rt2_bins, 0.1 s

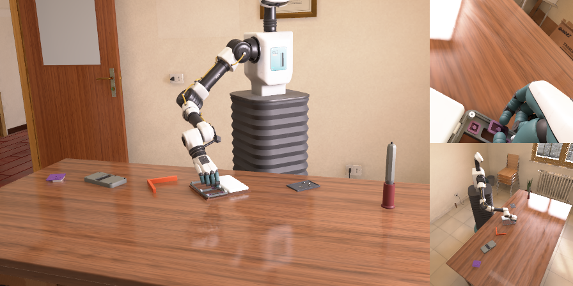R 405 -499 35, 8 14 -99, 100 -1 8, 4, tips 17 33 107, 18 58 108, 7 44 69, -10 41 61, -22 40 56. Base. Camera 1959 -1144 653, -89 38 -25, 40 92 -4

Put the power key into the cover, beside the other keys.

0 129 128 125 128 128 128 254 128 128 128 128 128 128 128 128 128 128 128 128 128 128 128 128 128 128
